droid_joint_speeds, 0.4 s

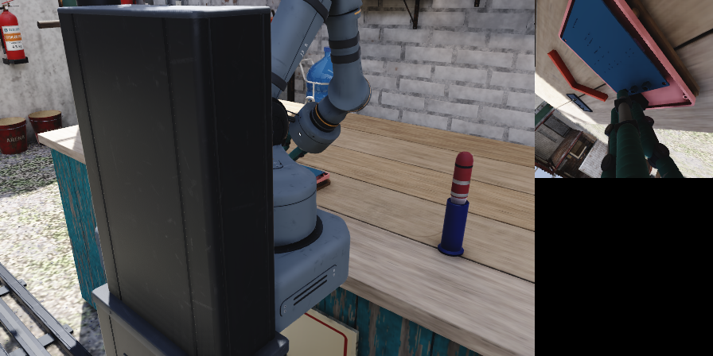R joints -54 60 29 138 60 54 -89, 419 307 837, 4 69 -72, 1 -72 -70, 18. Torso joints 655. Base. Camera -359 -397 1242, 67 64 -38, 68 -73 -2

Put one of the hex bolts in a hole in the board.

[0.01, 0.00, -0.32, -0.05, -0.36, 0.15, 0.42, 0.86, 0.000, 0.000, 0.000, 0.000]
